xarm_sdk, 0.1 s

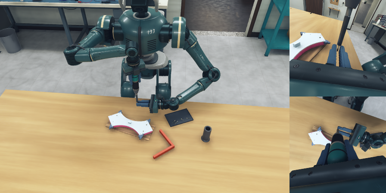R 332 -8 253, -1 0 -100, -48 88 1, 36. L 332 1 73, -2 -99 -10, -100 2 1, 9. Base. Camera 1281 192 1123, -69 -11 -72, -12 99 -4
right.set_servo_cartesian([332.2, -8.1, 253.1, 179.7, -0.3, -151.4])
right.set_gripper_position(280)
left.set_servo_cartesian([332.3, 0.9, 72.9, 175.4, -84.3, -86.7])
left.set_gripper_position(66)
base.move(0.0, 0.0, 0.0)

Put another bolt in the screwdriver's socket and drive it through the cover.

right.set_servo_cartesian([332.9, -9.3, 254.1, 179.7, -0.3, -151.4])
right.set_gripper_position(204)
left.set_servo_cartesian([332.1, 7.2, 72.9, 175.6, -84.3, -86.9])
left.set_gripper_position(72)
base.move(0.0, 0.2, 0.0)
